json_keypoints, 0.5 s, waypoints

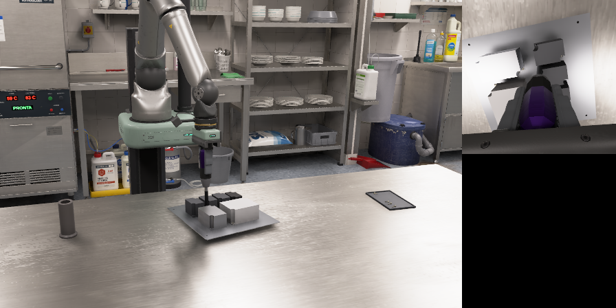R 480 80 151, 9 -2 -100, -99 -9 -9, 30. Base. Camera 1755 -285 595, -90 31 -29, 32 95 2
{"arm": {"points": [469.4, 82.6, 270.9, 505.1, 82.5, 153.6, 455.5, 78.2, 149.2]}, "base": [0.0, 0.0, 0.000]}

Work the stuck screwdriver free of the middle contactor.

{"arm": {"points": [456.5, 85.4, 270.7, 485.9, 83.1, 153.9, 465.9, 81.3, 150.7]}}
